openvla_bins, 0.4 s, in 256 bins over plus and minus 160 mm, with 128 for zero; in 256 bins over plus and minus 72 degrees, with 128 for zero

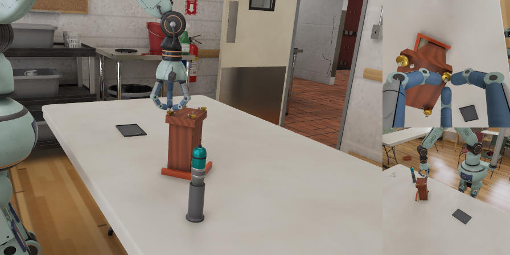R -66 -57 1125, -6 95 30, -90 -18 40, 18, tips 0 -17 132, 14 8 132, -15 9 133. Base. Camera 494, 6 -95 -29

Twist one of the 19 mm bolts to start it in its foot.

120 133 126 128 128 128 32 128 128 128 128 128 128 128 128 128 128 128 128
